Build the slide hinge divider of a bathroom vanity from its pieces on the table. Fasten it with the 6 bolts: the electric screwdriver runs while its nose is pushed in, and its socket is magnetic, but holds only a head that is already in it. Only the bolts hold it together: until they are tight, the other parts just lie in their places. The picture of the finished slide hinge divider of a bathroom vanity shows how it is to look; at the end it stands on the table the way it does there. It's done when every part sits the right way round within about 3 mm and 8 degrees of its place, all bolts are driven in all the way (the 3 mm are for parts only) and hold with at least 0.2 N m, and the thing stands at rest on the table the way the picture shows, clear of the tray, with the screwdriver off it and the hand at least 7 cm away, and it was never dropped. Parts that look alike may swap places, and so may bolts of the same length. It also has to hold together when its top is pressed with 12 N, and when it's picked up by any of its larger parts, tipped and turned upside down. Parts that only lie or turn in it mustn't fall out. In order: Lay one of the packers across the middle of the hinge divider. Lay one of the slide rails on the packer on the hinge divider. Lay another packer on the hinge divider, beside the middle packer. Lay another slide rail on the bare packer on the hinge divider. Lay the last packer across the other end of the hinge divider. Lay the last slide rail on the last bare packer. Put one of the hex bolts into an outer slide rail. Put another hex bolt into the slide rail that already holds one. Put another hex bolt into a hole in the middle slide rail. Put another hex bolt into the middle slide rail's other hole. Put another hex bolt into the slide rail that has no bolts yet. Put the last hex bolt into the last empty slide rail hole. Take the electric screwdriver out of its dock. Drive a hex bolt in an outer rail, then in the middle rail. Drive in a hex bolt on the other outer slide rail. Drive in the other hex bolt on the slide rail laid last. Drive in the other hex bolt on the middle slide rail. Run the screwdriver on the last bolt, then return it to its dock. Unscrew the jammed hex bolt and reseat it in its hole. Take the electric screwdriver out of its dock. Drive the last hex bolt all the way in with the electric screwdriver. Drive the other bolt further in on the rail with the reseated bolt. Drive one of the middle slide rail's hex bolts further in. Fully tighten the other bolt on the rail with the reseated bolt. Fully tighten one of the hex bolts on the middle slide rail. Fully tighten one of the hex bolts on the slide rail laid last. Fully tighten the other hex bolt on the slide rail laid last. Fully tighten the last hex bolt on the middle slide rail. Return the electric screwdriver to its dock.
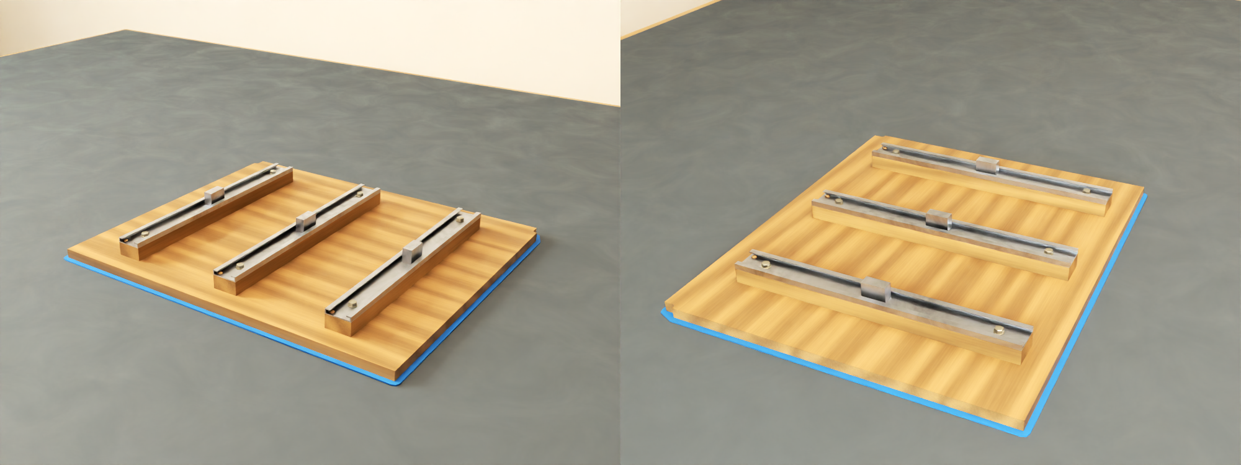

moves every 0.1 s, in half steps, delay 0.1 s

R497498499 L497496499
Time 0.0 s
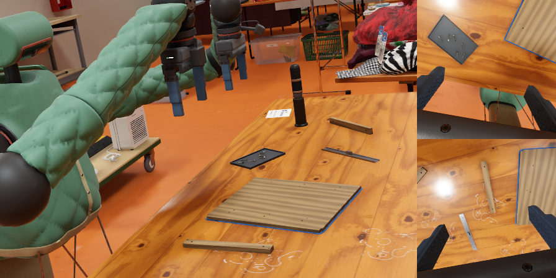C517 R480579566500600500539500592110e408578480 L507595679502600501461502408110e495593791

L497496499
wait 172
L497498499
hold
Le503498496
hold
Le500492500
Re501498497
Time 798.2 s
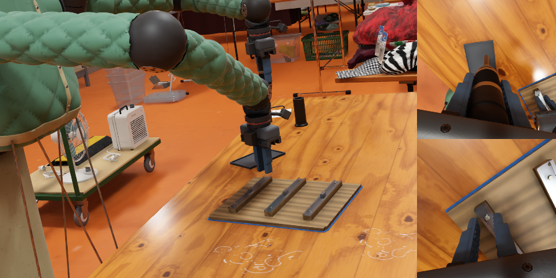C517 R517651649499600499561500421020e467538547 L530603709502600502529501404035e466533818

hold
hold
hold
hold
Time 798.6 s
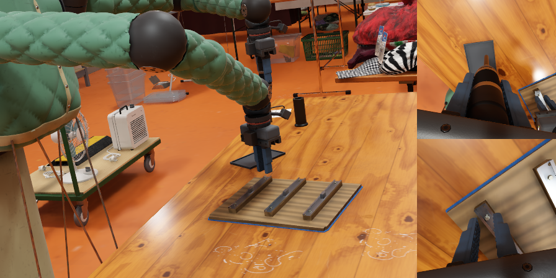C517 R517651649499600499561500421020e467538547 L530603709502600502529501404035e466533818

hold
hold
hold
hold
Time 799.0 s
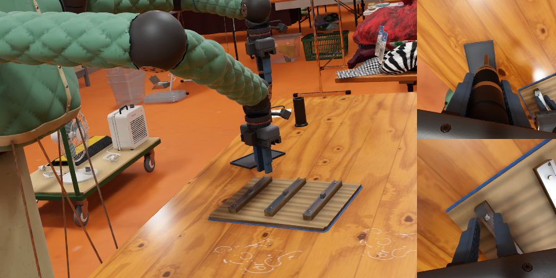C517 R517651649499600499561500421020e467538547 L530603709502600502529501404035e466533818

hold
hold
hold
hold
hold
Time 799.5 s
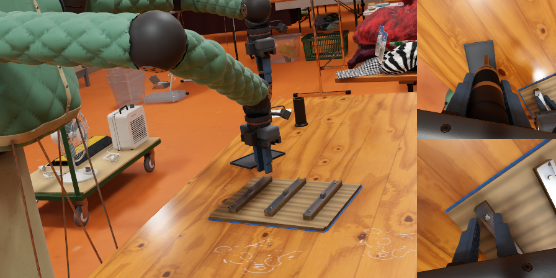C517 R517651649499600499561500421020e467538547 L530603709502600502529501404035e466533818

hold
hold
hold
hold
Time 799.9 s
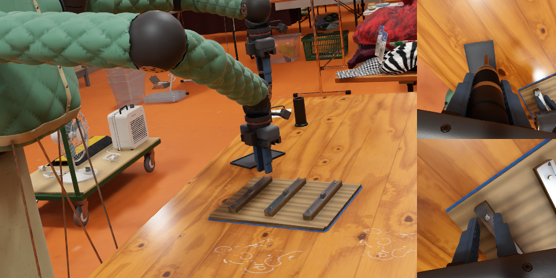C517 R517651649499600499561500421020e467538547 L530603709502600502529501404035e466533818

hold
hold
hold
hold
hold
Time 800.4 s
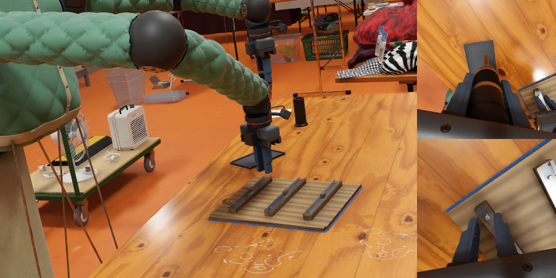C517 R517651649499600499561500421020e467538547 L530603709502600502529501404035e466533818

hold
hold
hold
hold
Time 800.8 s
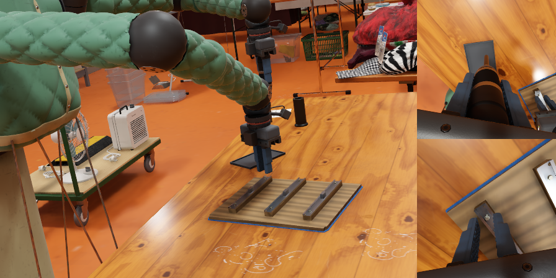C517 R517651649499600499561500421020e467538547 L530603709502600502529501404035e466533818

hold
hold
hold
hold
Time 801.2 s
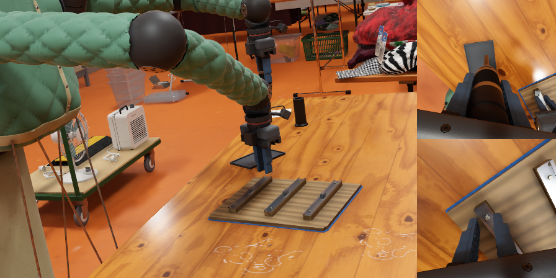C517 R517651649499600499561500421020e467538547 L530603709502600502529501404035e466533818

hold
hold
hold
hold
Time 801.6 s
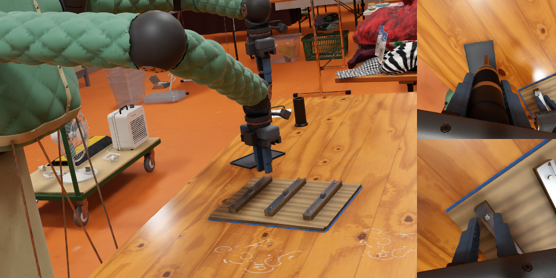C517 R517651649499600499561500421020e467538547 L530603709502600502529501404035e466533818

hold
hold
hold
hold
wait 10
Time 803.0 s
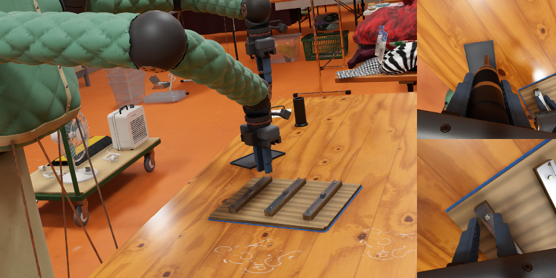C517 R517651649499600499561500421020e467538547 L530603709502600502529501404035e466533818

hold
hold
hold
hold
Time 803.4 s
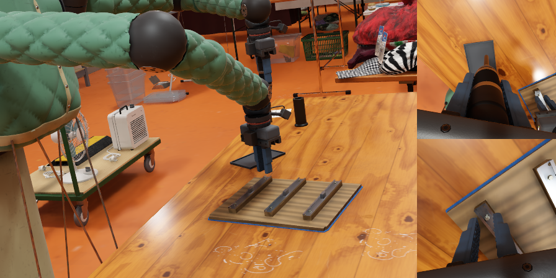C517 R517651649499600499561500421020e467538547 L530603709502600502529501404035e466533818

hold
hold
hold
hold
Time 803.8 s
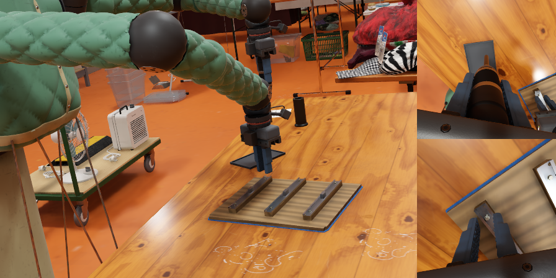C517 R517651649499600499561500421020e467538547 L530603709502600502529501404035e466533818

hold
hold
hold
hold
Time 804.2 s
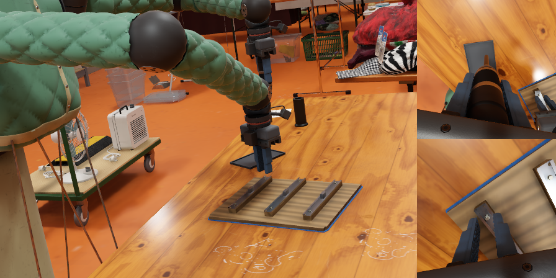C517 R517651649499600499561500421020e467538547 L530603709502600502529501404035e466533818

hold
hold
hold
hold
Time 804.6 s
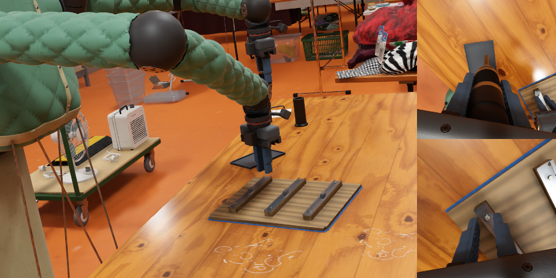C517 R517651649499600499561500421020e467538547 L530603709502600502529501404035e466533818

hold
hold
hold
hold
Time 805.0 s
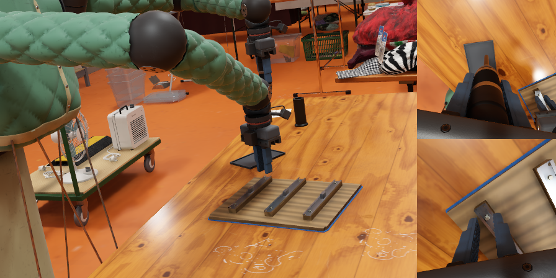C517 R517651649499600499561500421020e467538547 L530603709502600502529501404035e466533818

hold
hold
hold
hold
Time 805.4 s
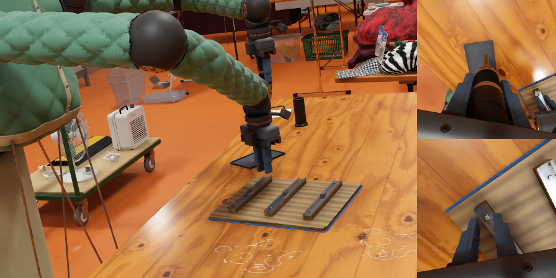C517 R517651649499600499561500421020e467538547 L530603709502600502529501404035e466533818

hold
hold
hold
hold
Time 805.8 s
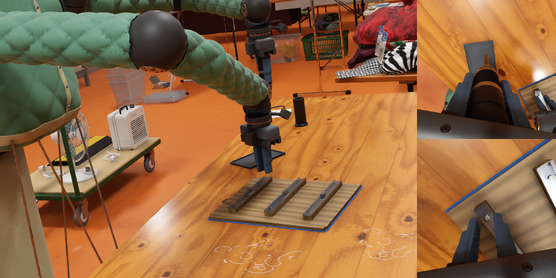C517 R517651649499600499561500421020e467538547 L530603709502600502529501404035e466533818

hold
hold
hold
R497492499
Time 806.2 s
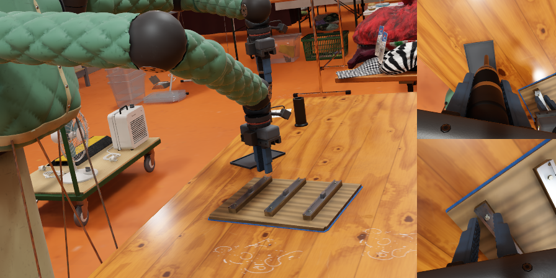C517 R517651649499600499561500421020e467538547 L530603709502600502529501404035e466533818

R497472499 L495492498
R495446496500500500540 L494490496
R492422484
R484414468 L495494491
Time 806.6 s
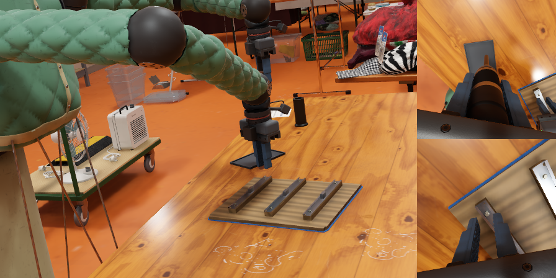C517 R517644648499600499561500421021e466532544 L529602709502600502529501404035e466533818

R471428443e477454447 L492496475
R459454420500500500500 L489496452e538520469
R455468408e461474423 L485498427
R452482406 L483504410
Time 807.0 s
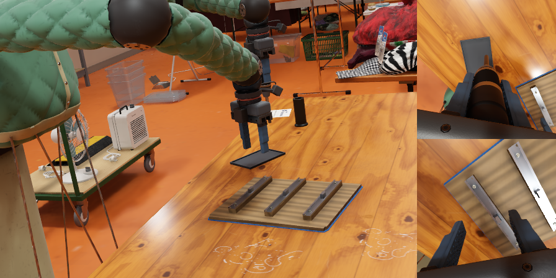C517 R511631635500600499561499421060e459523528 L528603702502600502529501404035e472536813

R455474404 L483498401
R452482406 L480504400
R452476406e445480427 L480504398
R453476407 L480504400
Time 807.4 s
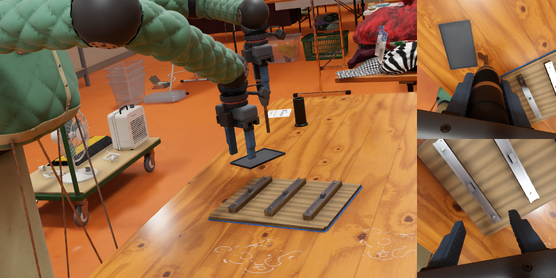C517 R502627617500600499561499421060e449518514 L525604684502600502529501404035e482542803

R453476407 L480504398
R453480407e432486433 L478504399
R454478405 L477502402e560532411
R452480406 L480508412
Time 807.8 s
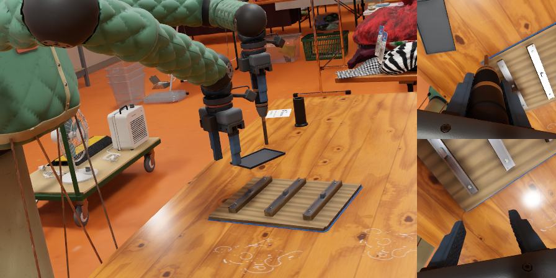C517 R493623597500600499561499421060e435513498 L521606662502600502529501404035e495550786

R452476406 L485520436
R449480405e417492439 L487540462
R451478408 L495534485
R454480409 L498526496
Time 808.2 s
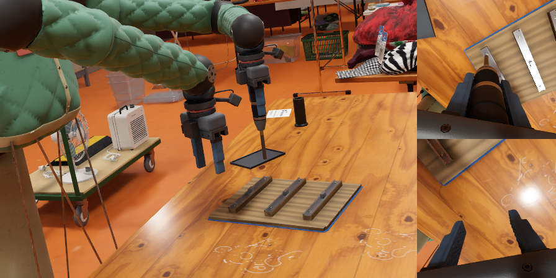C517 R483619577500600500561500421060e416509484 L518612648502600502529501404035e502555774

R459484420e423496459 L498518501
R467484427 L499510498
R475486446 L499508498
R483488462 L500506500
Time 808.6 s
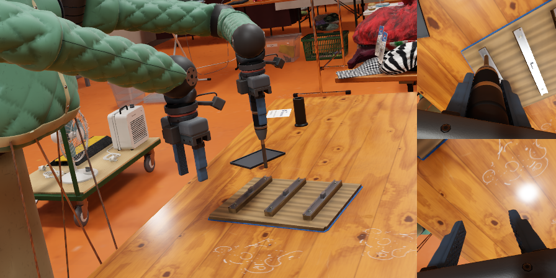C517 R474616560500600499561500421060e397507473 L518617647502600502529501404035e502558773

R491494482
hold
R498498501
hold
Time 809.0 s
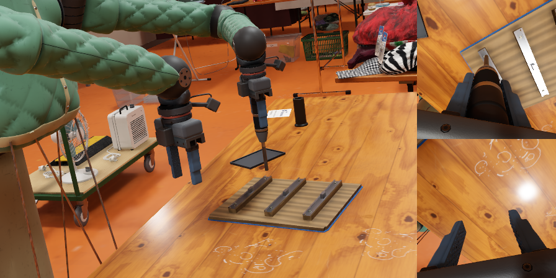C517 R472615554500600499561500421060e392507471 L518618647502600502529501404035e501558773

hold
hold
hold
hold
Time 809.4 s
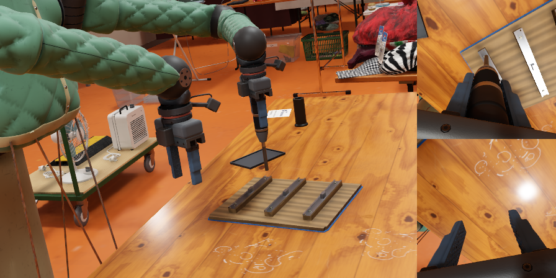C517 R472615554500600499561500421060e392507471 L519618647502600502529501404035e501558773

hold
hold
hold
hold
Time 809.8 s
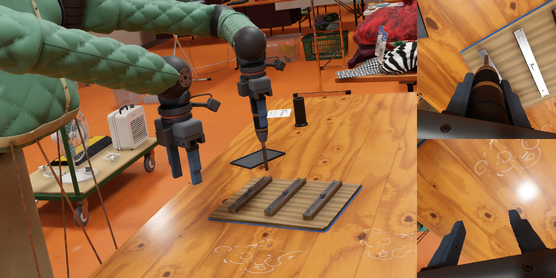C517 R472615554500600499561500421060e392507471 L519618647502600502529501404035e501558773

hold
hold
hold
hold
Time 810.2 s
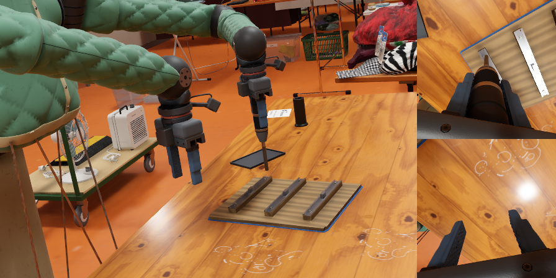C517 R472615554500600499561500421060e392507471 L519618647502600502529501404035e501558773

hold
hold
hold
hold
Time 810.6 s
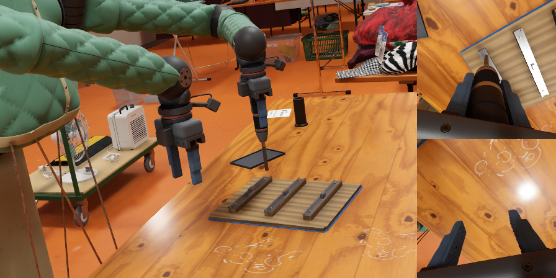C517 R472615554500600499561500421060e392507471 L519618647502600502529501404035e501558773

hold
hold
hold
hold
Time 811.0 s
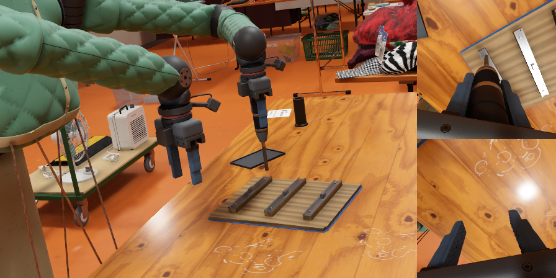C517 R472615554500600499561500421060e392507471 L519618647502600502529501404035e501558773

hold
hold
hold
hold
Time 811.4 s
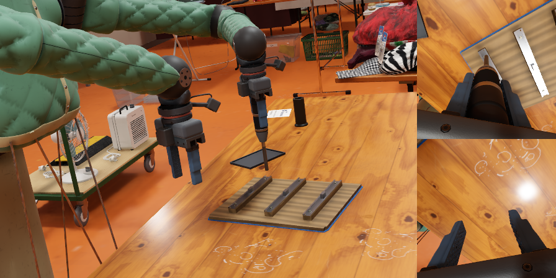C517 R472615554500600499561500421060e392507471 L519618647502600502529501404035e501558773

hold
hold
hold
hold
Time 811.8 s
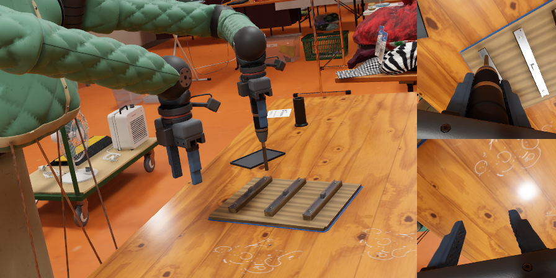C517 R472615554500600499561500421060e392507471 L519618647502600502529501404035e501558773

hold
hold
hold
hold
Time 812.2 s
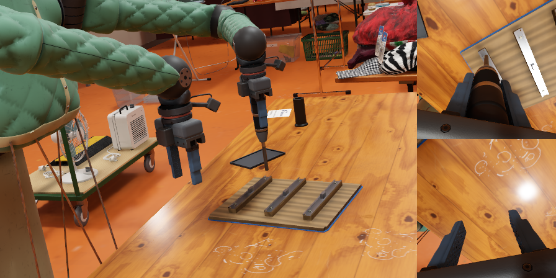C517 R472615554500600499561500421060e392507471 L519618647502600502529501404035e501558773

hold
hold
hold
hold
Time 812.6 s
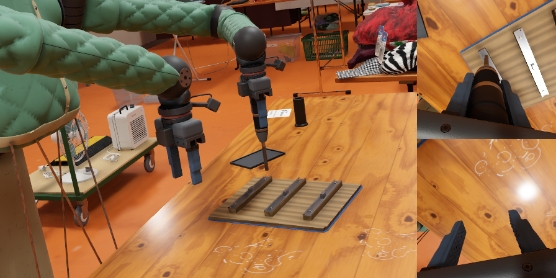C517 R472615554500600499561500421060e392507471 L519618647502600502529501404035e501558773

hold
hold
hold
hold
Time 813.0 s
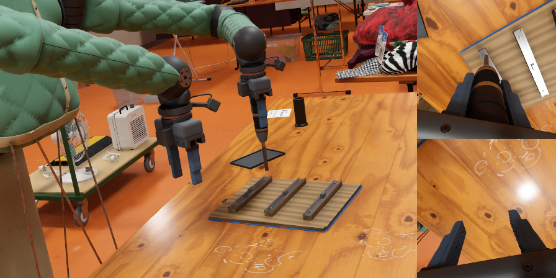C517 R472615554500600499561500421060e392507471 L519618647502600502529501404035e501558773

hold
hold
hold
hold
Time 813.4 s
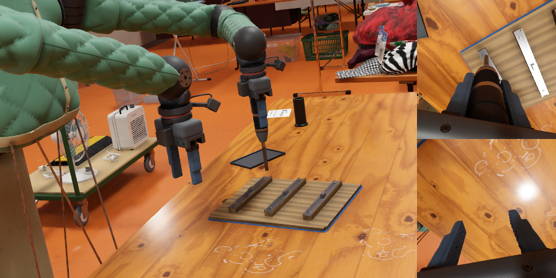C517 R472615554500600499561500421060e392507471 L519618647502600502529501404035e501558773

hold
hold
hold
hold
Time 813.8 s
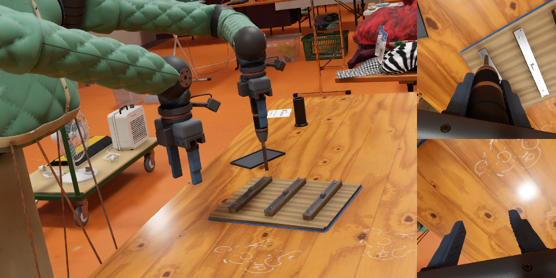C517 R472615554500600499561500421060e392507471 L519618647502600502529501404035e501558773

hold
hold
hold
hold
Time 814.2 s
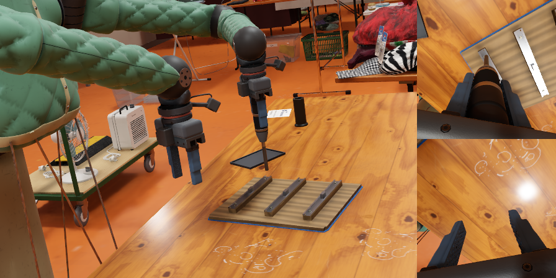C517 R472615554500600499561500421060e392507471 L519618647502600502529501404035e501558773

hold
hold
hold
hold
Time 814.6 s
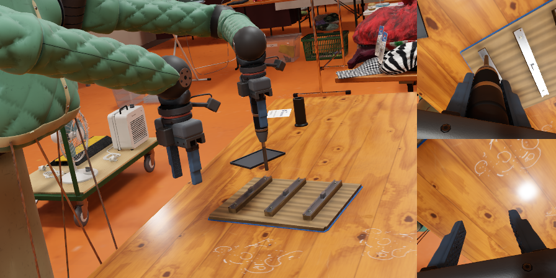C517 R472615554500600499561500421060e392507471 L519618647502600502529501404035e501558773

hold
hold
hold
hold
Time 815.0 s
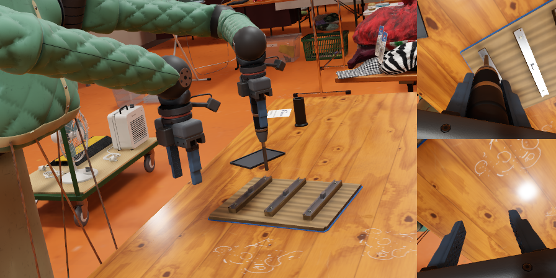C517 R472615554500600499561500421060e392507471 L519618647502600502529501404035e501558773

hold
hold
hold
hold
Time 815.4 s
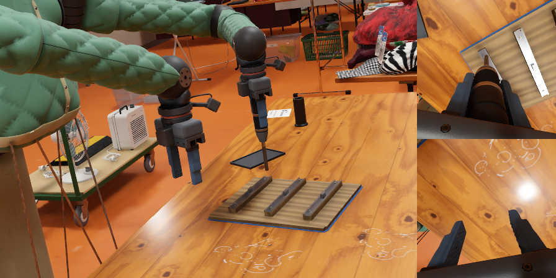C517 R472615554500600499561500421060e392507471 L519618647502600502529501404035e501558773

hold
hold
hold
hold
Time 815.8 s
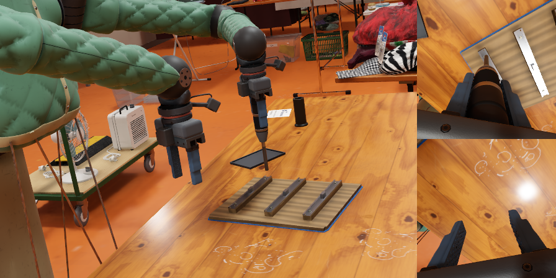C517 R472615554500600499561500421060e392507471 L519618647502600502529501404035e501558773

hold
hold
hold
hold
